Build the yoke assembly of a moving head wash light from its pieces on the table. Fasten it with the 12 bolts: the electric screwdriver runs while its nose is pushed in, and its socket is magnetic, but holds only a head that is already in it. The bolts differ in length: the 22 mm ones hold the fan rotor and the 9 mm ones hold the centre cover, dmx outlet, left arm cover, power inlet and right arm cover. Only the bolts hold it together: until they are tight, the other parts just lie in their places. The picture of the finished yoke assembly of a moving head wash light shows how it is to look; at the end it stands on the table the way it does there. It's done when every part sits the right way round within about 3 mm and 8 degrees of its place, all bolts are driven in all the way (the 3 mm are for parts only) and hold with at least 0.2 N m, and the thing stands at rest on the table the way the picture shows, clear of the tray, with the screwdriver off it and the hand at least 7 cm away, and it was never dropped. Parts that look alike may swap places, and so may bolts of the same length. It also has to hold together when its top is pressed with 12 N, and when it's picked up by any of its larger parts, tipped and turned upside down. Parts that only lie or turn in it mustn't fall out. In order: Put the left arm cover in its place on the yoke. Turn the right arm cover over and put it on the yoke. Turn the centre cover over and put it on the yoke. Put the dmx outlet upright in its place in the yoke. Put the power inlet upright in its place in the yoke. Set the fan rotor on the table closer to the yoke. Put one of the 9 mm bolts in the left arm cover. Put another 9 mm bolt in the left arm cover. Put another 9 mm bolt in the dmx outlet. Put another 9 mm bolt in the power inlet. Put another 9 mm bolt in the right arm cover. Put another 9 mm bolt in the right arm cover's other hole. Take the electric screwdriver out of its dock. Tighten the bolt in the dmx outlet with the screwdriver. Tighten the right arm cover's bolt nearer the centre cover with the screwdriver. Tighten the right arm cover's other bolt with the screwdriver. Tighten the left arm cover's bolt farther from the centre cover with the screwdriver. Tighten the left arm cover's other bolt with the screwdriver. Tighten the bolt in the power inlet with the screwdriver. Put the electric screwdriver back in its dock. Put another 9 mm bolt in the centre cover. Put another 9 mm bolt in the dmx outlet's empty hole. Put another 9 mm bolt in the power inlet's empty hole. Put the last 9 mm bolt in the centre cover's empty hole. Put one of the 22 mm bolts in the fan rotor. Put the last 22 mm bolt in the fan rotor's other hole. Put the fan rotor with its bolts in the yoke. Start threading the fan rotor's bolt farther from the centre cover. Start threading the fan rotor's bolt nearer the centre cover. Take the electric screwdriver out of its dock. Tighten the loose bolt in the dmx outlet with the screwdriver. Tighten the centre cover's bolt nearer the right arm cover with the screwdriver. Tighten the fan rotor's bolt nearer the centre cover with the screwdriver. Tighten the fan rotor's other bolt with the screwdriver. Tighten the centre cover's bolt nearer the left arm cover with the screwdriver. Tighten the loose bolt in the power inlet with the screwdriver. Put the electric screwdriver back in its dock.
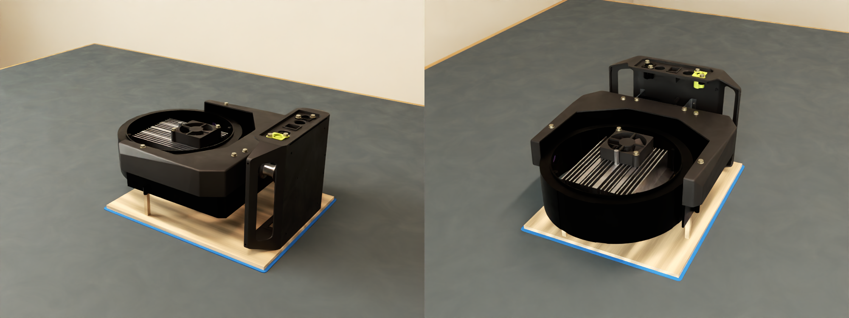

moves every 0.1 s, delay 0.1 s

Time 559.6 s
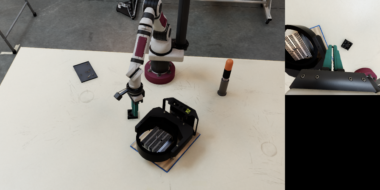C547 R492781485499600500450500587004

R514501479500482499500
R507509490499492499500
R502510497499498499500
hold
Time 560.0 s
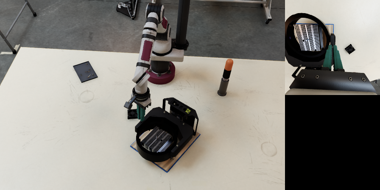C547 R498780476500600500429500570004

R500502500
hold
hold
hold
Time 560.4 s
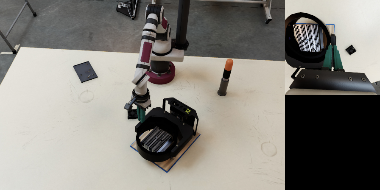C547 R498781476501600500429501570004

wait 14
R500502500
R500503500
hold
R500502500
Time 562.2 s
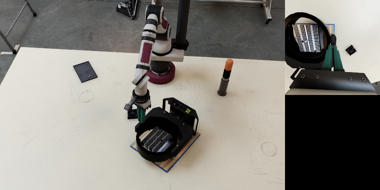C547 R498782476501600500429501570004

R500502501
R500500500
hold
hold
